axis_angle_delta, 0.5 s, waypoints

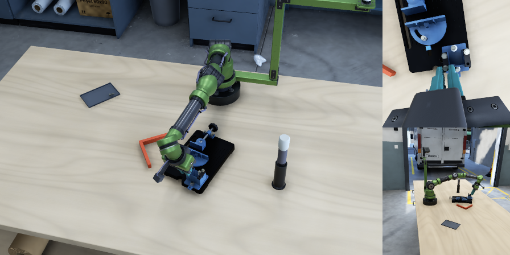R 521 -4 91, -36 9 -93, 28 96 -2, 11. Camera 1487 334 1287, -68 -22 -70, -26 97 -5

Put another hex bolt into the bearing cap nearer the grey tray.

position: 0.0 0.1 -0.4; rotation: 0.88 0.34 -0.34 1.0; gripper: 0.0
